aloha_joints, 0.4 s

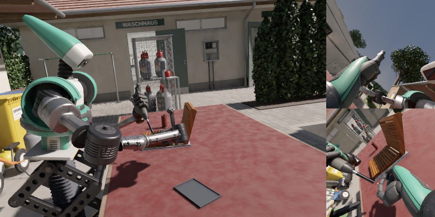R joints 72 50 -79 90 140 -64 1, 421 -48 114, -79 53 -31, 61 75 -26, 0, tips 18 41 106, 19 53 107, 7 45 63, -10 43 56, -22 42 51. L joints 7 15 -16 121 137 -56 -12, 337 7 310, -55 -75 37, -78 30 -55, 0, tips 66 -95 79, 22 -44 77, 5 -39 75, -11 -36 73, -28 -42 75. Torso joints 199. Base. Camera 358 -1040 481, 12 97 -22, 99 -14 -9
[0.128, 0.268, -0.273, 2.115, 2.395, -0.983, -0.209, 0.00, 0.066, -0.095, 0.079, 0.022, -0.044, 0.077, 0.005, -0.039, 0.075, -0.011, -0.036, 0.073, -0.028, -0.042, 0.075, 1.261, 0.864, -1.380, 1.577, 2.449, -1.115, 0.013, 0.00, 0.018, 0.041, 0.106, 0.019, 0.053, 0.107, 0.007, 0.045, 0.063, -0.010, 0.043, 0.056, -0.022, 0.042, 0.051, 0.199, 0.000, 0.000, 0.000]

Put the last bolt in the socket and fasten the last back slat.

[0.130, 0.269, -0.273, 2.116, 2.394, -0.984, -0.210, 0.00, 0.065, -0.095, 0.079, 0.022, -0.044, 0.074, 0.005, -0.040, 0.070, -0.011, -0.037, 0.068, -0.029, -0.042, 0.074, 1.142, 1.023, -1.316, 1.795, 2.455, -0.809, -0.048, 0.00, 0.020, 0.058, 0.096, 0.023, 0.036, 0.094, 0.007, 0.045, 0.063, -0.010, 0.043, 0.056, -0.021, 0.042, 0.051, 0.199, 0.000, 0.000, 0.000]
